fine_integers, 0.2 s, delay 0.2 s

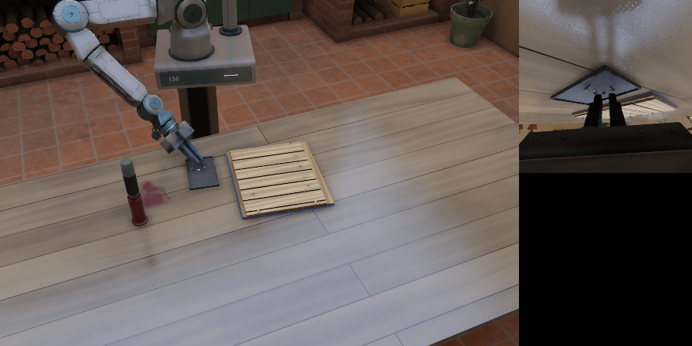R 425 -7 32, 40 60 -69, -83 56 0, 10. Base. Camera 1711 56 1097, -74 8 -66, 12 99 0
42498,-729,3182,-11257,21031,4779,1017,0,0,0

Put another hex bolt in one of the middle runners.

43342,427,2780,-11295,20665,4989,1017,1,2,1
